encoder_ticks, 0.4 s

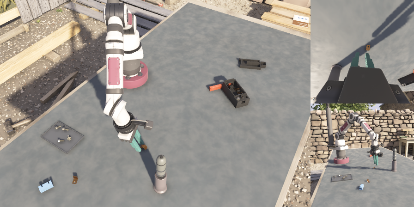R joints 100 49 84 1 64 81, -20 -447 59, 26 6 -96, 47 86 18, 18. Camera -66 -1007 880, 13 67 -73, 98 -18 0
3189,2607,3007,2056,2775,2966,18

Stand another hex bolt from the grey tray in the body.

3288,2561,3082,1971,2659,3152,18
